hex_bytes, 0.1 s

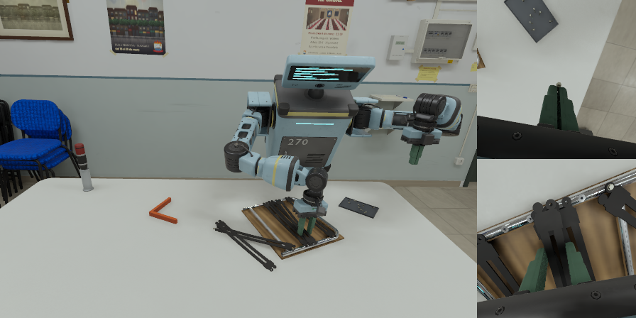R 256 621 826, -9 99 -5, -95 -10 -29, 27. L 654 379 932, 0 100 0, 100 0 2, 2. Base. Camera 654, 1 38 92, 100 -2 0

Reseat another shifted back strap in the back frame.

8008007C180C806800D81800800800800800800FFF800800800
